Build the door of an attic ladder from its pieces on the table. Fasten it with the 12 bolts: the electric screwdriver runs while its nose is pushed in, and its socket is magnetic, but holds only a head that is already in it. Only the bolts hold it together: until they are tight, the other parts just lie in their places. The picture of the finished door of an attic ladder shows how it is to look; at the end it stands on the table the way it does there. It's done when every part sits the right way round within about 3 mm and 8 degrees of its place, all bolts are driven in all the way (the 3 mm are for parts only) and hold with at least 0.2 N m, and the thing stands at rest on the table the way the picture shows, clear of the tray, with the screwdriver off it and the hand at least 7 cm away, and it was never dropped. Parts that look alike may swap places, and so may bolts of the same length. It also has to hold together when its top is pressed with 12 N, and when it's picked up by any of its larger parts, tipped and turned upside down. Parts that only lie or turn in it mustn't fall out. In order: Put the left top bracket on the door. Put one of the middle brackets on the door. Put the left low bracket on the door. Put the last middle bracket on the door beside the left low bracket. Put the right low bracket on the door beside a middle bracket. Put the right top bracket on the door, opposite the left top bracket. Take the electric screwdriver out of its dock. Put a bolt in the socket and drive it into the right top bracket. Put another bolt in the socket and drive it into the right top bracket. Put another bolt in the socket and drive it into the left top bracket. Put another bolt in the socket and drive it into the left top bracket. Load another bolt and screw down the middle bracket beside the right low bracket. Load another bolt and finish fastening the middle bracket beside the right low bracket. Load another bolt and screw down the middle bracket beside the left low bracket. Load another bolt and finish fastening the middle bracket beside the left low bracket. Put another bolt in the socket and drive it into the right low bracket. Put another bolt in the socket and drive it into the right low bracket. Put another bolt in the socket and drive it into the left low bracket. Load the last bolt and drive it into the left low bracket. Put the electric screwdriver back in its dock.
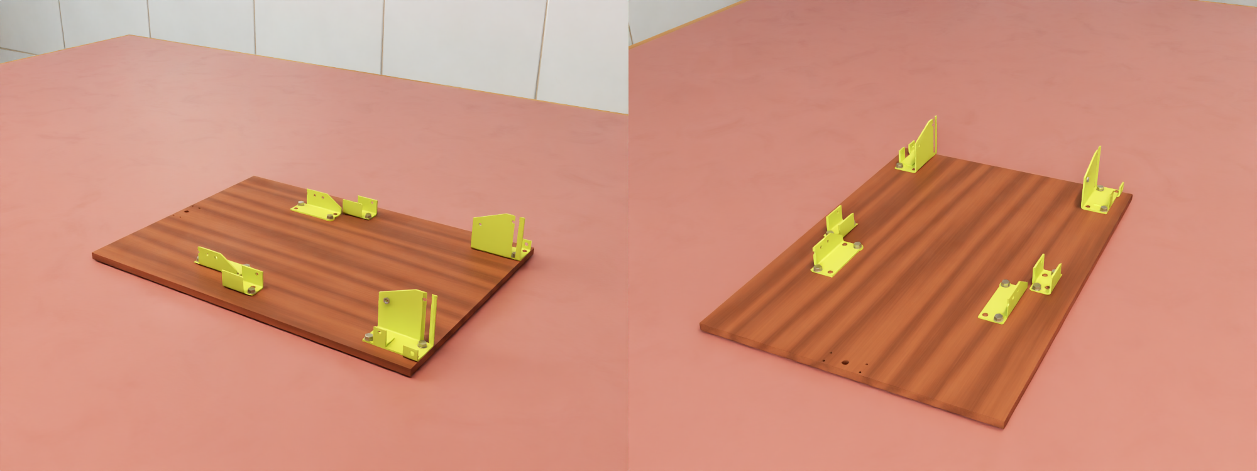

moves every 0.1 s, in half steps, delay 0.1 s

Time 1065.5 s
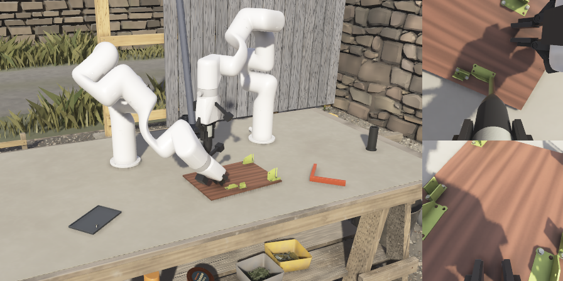C521 R514682629542570558581500442016e414573629 L503647653500600499442499419034e557550738

L502496501
L499492502
L500488500
L500482500
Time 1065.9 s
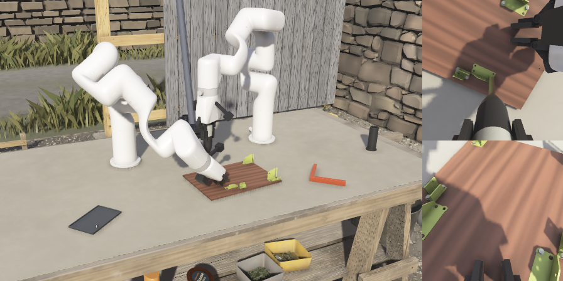C521 R514682629542570558581500442016e414573629 L503647653500600499442499419034e557550739

L501476498
R496510503 L504472500501502498500
R496498503 L515464502500504500500
R496484503 L530458503500508500500
